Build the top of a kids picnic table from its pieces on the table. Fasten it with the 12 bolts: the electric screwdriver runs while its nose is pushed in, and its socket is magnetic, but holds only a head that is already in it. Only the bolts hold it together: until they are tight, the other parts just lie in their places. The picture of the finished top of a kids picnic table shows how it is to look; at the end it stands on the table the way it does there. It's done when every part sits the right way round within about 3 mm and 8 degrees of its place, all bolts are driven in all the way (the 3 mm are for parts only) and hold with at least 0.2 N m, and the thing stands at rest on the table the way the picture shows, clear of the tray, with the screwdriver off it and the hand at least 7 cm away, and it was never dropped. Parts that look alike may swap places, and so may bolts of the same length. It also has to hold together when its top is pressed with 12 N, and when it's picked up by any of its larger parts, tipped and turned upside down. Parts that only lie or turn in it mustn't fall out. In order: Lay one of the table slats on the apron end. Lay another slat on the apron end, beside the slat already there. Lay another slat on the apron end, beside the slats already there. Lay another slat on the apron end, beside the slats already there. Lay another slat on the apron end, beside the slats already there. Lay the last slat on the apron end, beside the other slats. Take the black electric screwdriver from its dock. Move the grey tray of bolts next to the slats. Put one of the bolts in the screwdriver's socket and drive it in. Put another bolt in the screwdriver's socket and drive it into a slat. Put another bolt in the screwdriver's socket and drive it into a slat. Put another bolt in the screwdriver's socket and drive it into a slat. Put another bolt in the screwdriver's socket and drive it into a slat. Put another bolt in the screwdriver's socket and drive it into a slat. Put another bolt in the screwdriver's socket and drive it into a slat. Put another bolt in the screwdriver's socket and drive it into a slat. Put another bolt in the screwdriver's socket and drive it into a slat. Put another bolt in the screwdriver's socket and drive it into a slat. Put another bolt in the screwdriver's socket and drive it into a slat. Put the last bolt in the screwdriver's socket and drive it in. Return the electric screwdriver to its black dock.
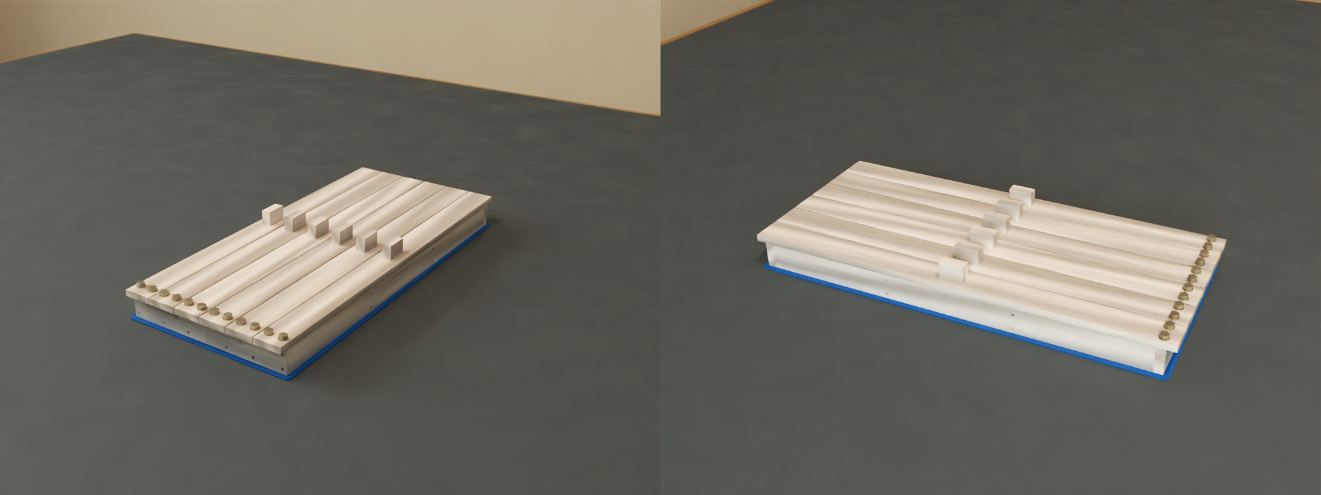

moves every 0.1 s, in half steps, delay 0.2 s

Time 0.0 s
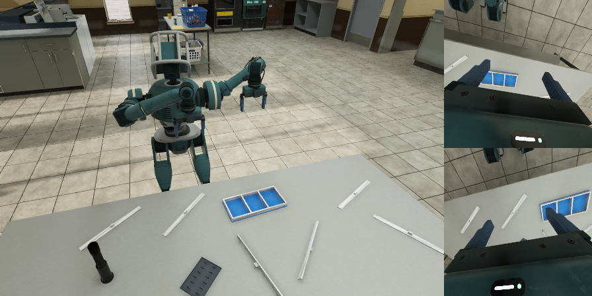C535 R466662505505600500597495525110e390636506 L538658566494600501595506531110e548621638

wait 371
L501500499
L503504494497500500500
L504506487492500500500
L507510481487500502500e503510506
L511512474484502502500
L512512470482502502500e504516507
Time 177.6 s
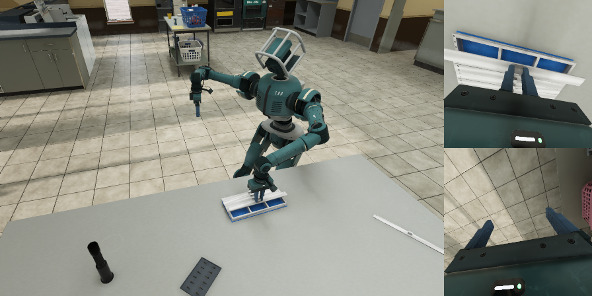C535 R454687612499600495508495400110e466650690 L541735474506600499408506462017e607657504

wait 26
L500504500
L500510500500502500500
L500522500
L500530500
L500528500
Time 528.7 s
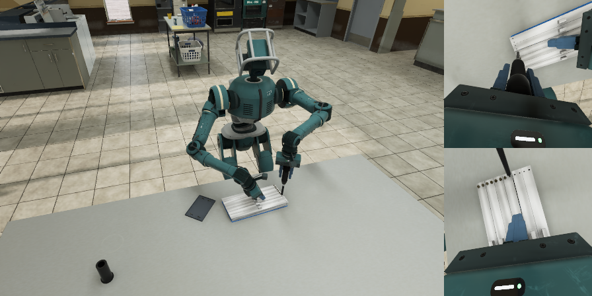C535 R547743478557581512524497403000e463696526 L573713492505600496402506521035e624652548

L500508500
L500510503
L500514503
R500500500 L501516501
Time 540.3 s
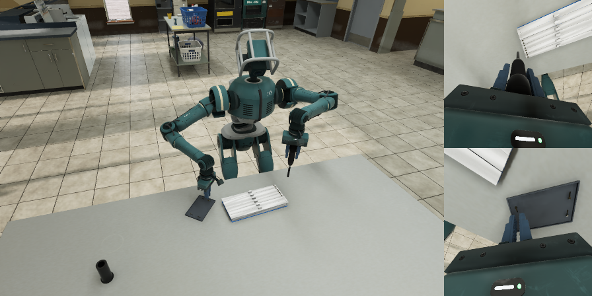C535 R472741485497600496456495410008e428678543 L578688498505600496402506521035e630639553

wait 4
R500504500500498500500
R500512500500496500500
R500522500500494500500
R499528499500494500500
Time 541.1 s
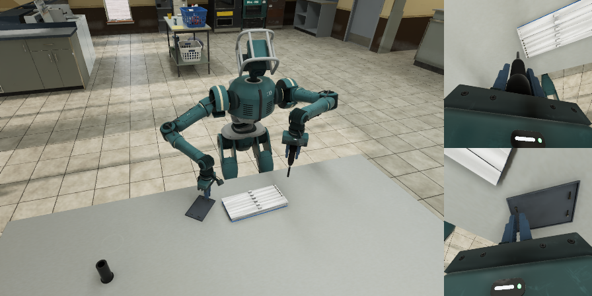C535 R472742485497600496456495410008e428678543 L578688498505600496402506521035e630639553

R499528499500496500500
R500522500
R499516501
R500510500
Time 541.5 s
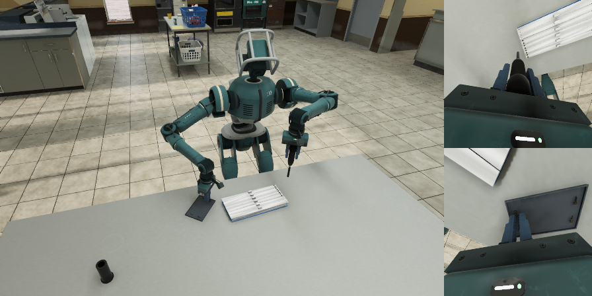C535 R472747485497600496459495409008e429680543 L578688498505600496402506521035e630639553

R500506500
hold
R500502500500500500492
hold
hold
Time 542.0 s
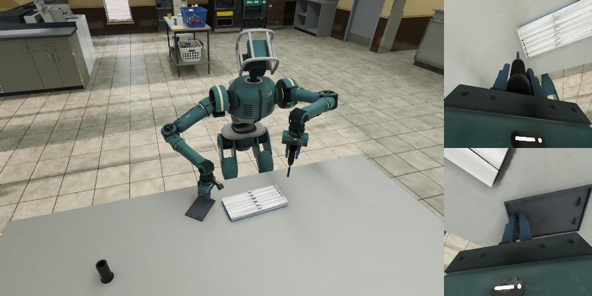C535 R472749485497600496459495409008e429681543 L578687498505600496402506521035e630639553

hold
hold
hold
hold
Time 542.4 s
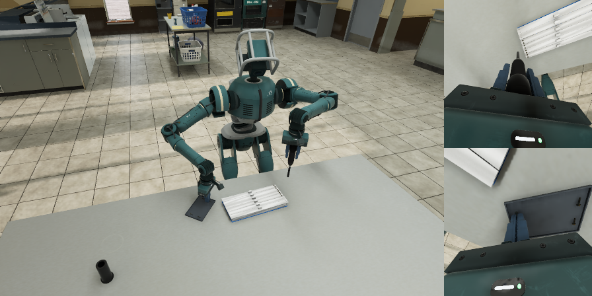C535 R472749485497600496459495409002e429681543 L578688498505600496402506521035e630639553

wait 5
R500498500
R500492500
R501482501
R504472501499498499500
R518468501501494490500
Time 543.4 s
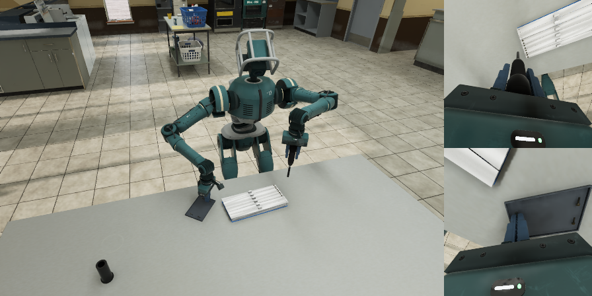C535 R472748485497600496459495409002e429681543 L578688498505600496402506521035e630639553

R537470502505490483500
R564476505506486470500
R589480508509482459500
R605484509509478450500
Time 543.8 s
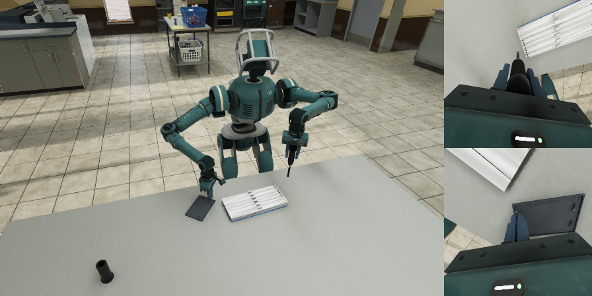C535 R477742485506600498464500407002e429679543 L578688498505600496402506521035e630639553

R612484507507476446500
R615482507504476443500
R615478507503478442500
R615478507501478441500
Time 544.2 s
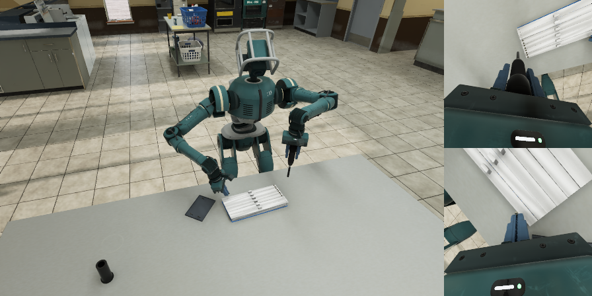C535 R501741486541591507482515403002e433684540 L578688498505600496402506521035e630639553

R612478507498480441500
R612478507496484441500
R609476507494486442500
R608474506493488441500 L494500500
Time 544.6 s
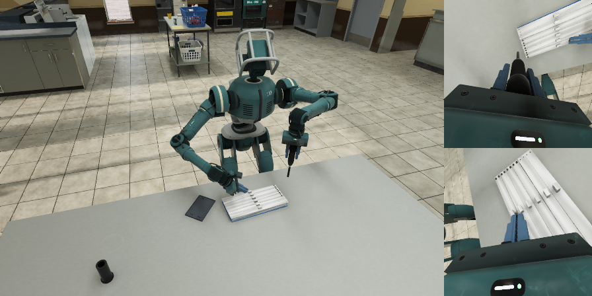C535 R527738486573566517506518402002e441693538 L578688498505600496402506521035e630639553

R605474506493490441500 L487502499
R599478509493492449500 L477502498
R589484508493496461500 L470502497
R574488509495498473500 L467502497
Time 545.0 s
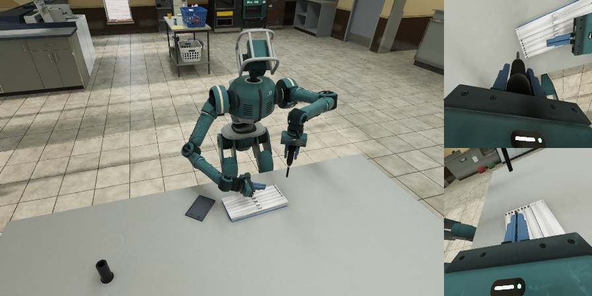C535 R553733487593531522520508402002e455706538 L577688498505600496402506521035e629639552

R555494511498498484500 L469502498
R536498509 L479502499
R521500507 L487500499
R509500503
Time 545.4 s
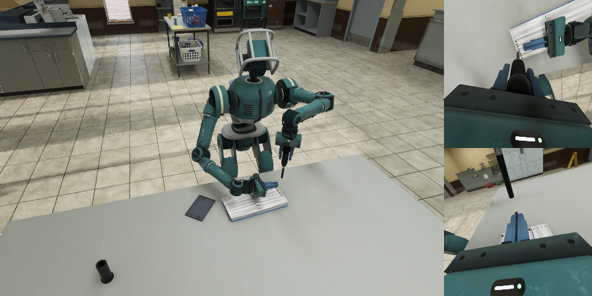C535 R568731489596515523523502403002e468713538 L570689497505600496402506521035e624639550

hold
hold
R500500500
hold
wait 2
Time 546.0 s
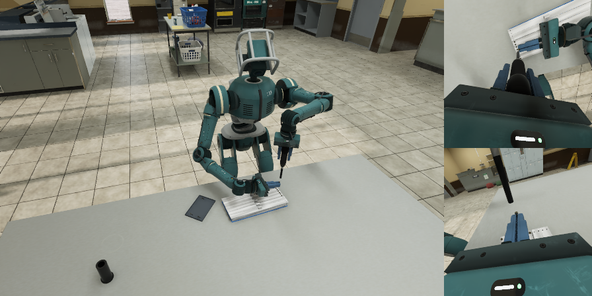C535 R570731490596515523523502403002e470713538 L569689497505600496402506521035e623639550

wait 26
L500500500
L497506497
L496512496
L496518493
L496518493
R500498500 L498516496
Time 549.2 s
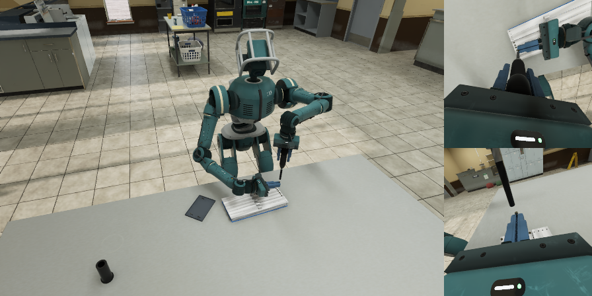C535 R570731490596515523523502403002e470713538 L569691496505600496402506521035e622640549

L499512499
L500512500
L499514501
L500516503
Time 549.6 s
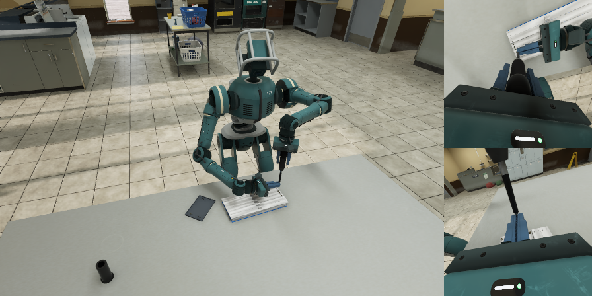C535 R570731490596516523523502403002e470713538 L568694495505600496402506521035e622642549

L500516503
L500514503
hold
L500504500
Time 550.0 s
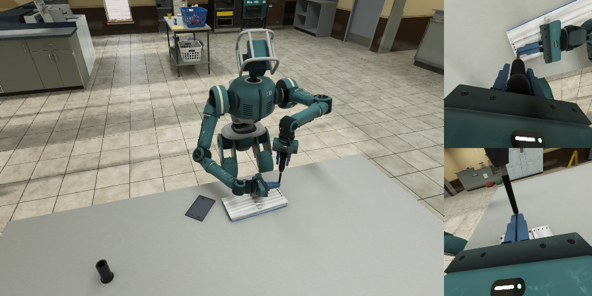C535 R570732490596516523523502403002e469713538 L568696496505600495402506521035e622643549

L500498500
L501496499
L500496500
L500498500
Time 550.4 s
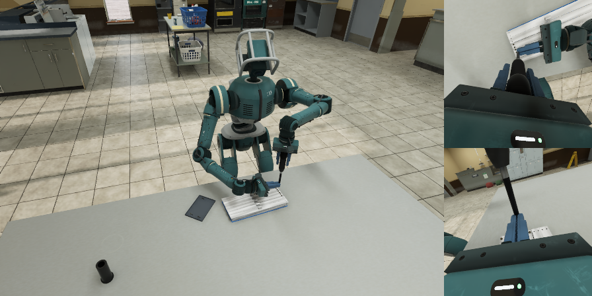C535 R570731490596516523523502403002e469713538 L568695495505600496402506521035e622643549

hold
hold
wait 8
R500500500500500500515
R500500500500500500507
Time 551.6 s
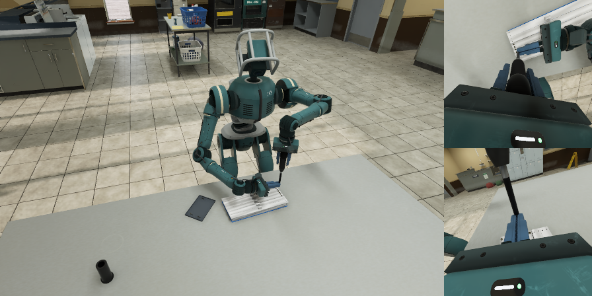C535 R570731490596515523523502403002e470713538 L568695495505600496402506521035e622642549

hold
hold
hold
hold
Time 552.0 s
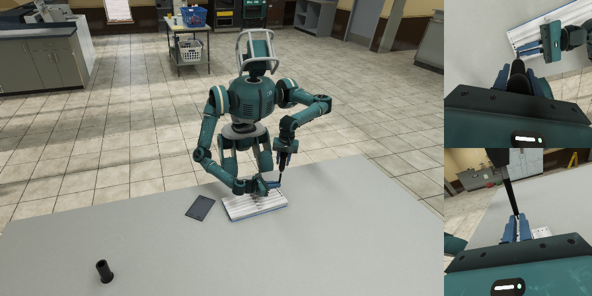C535 R570731490596515523523502403008e470713538 L568695495505600496402506521035e622643549

L500496500
L500492500
L500488500
R494500500 L500484500
R489500497 L501484499
R476500494 L507494493
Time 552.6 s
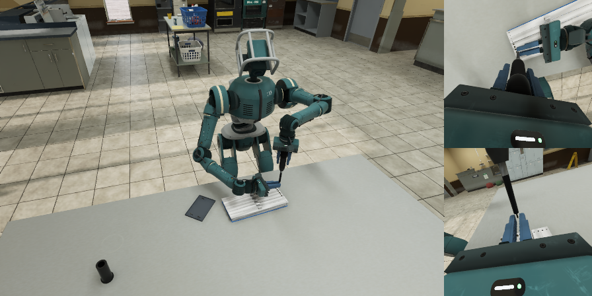C535 R570731490596515523523502403008e470713538 L568694495505600496402506521035e622642549

R466500490 L514510485
R459502483497500509500 L519530480
R457508479493500519492 L522546477
R465512473490500531500 L518552481
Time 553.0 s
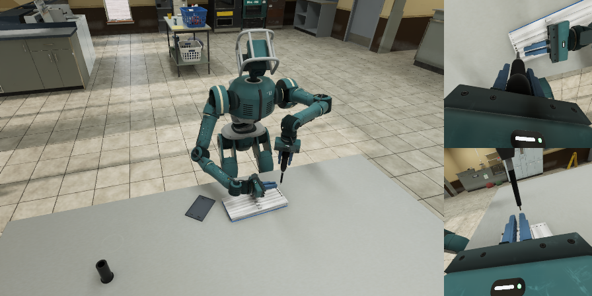C535 R564731488596516523523502403008e467713538 L570694493505600496402506521035e622642549

R472518468487500546500 L514548485
R476518464485500557500 L507534493
R478522462482500563500 L503520497
R479524464482500560500 L500510500
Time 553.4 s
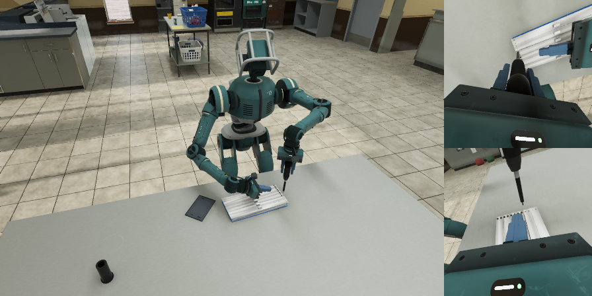C535 R556734482588542521523500403000e462706533 L574705489505600496402506521035e622648548

R479526469483500553500
R484530476488500539500
R490532485492500526500
R496528493496500513500
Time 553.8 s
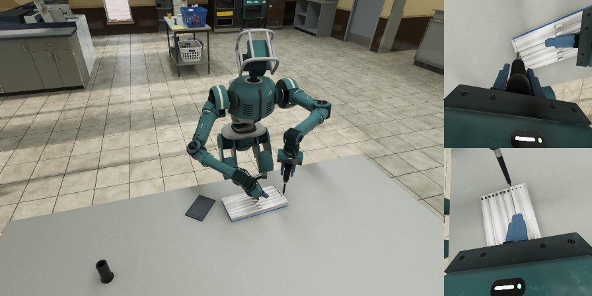C535 R550737474564576513523497403000e464694524 L574707489505600496402506521035e622649548

R497520497
hold
R501504501500500500500
R501500501
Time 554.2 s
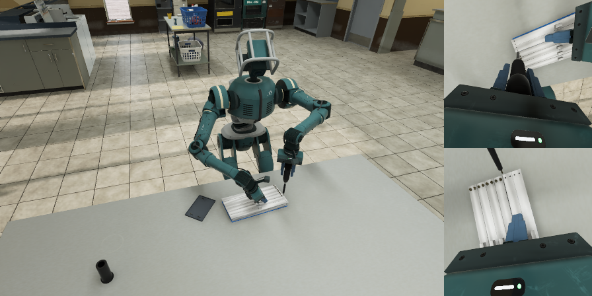C535 R548742472557581511523497403000e467693523 L574707489505600496402506521035e622649548

hold
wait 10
L500500500
L501506499
L501514499
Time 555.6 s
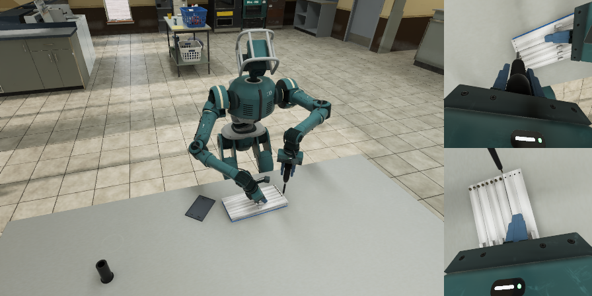C535 R549743472557581511523497403000e467693523 L574707489505600496402506521035e622649548

L500520500
L500518500
L500514500
L500508500
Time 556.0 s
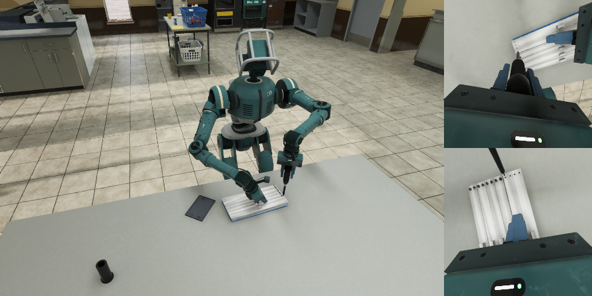C535 R549743472557581511523497403000e467693523 L574711489505600496402506521035e622651547

L501506501
hold
hold
hold
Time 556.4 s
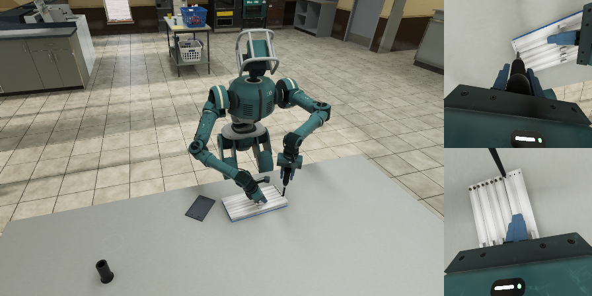C535 R549743472557581511523497403000e467693523 L574713489505600496402506521035e622652547

hold
hold
hold
hold
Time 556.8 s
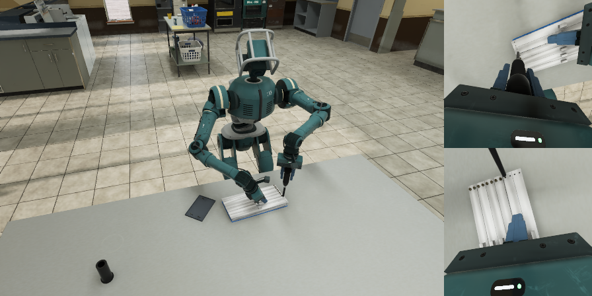C535 R549743472557581511523497403000e467693523 L574713489505600496402506521035e622652547

hold
hold
hold
hold
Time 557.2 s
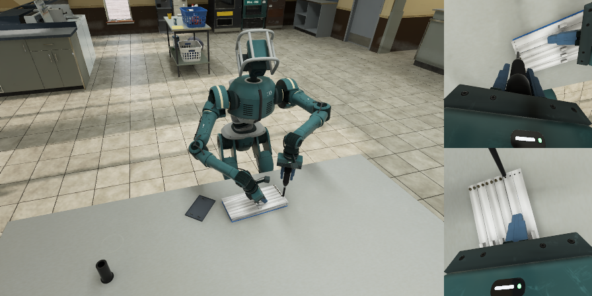C535 R549743472557581511523497403000e467693523 L574713489505600496402506521035e622652547

L500500500
L500502500
L500504500
L499504501
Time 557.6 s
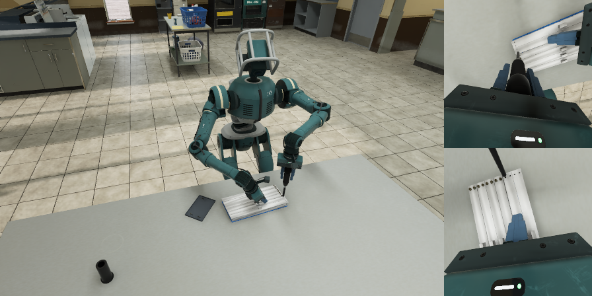C535 R549743472557581511523497403000e467693523 L574713489505600496402506521035e622652547

hold
hold
hold
hold
